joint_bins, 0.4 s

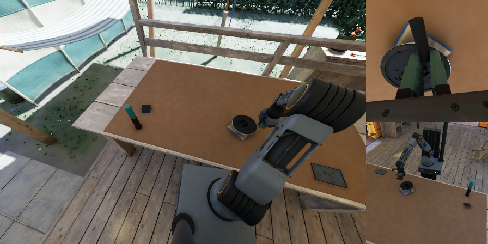R joints 30 33 103 0 44 -122, 462 -231 127, 0 0 -100, -100 -3 0, 13. Torso joints 480. Base. Head 8 56. Camera 11 176 736, 55 8 -83, 14 -99 0

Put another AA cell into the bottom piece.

103 123 147 127 113 47 0 128 128 128 128 128 128
